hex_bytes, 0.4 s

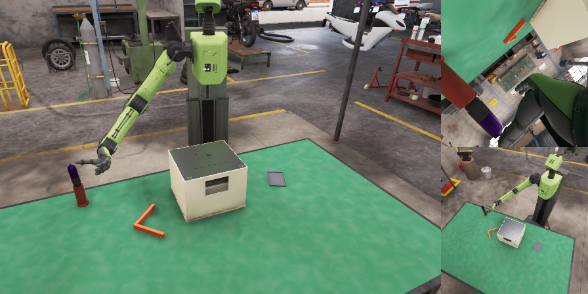R -531 673 1012, -47 -26 -84, 86 6 -50, 96, tips 15 -12 123, 21 105 124, 4 106 125, -13 107 121. Base. Camera 846, 0 49 87, 100 -1 0

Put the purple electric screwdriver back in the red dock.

7BC81C7C97C37D1803000800800800800800800800800800800800800800800800
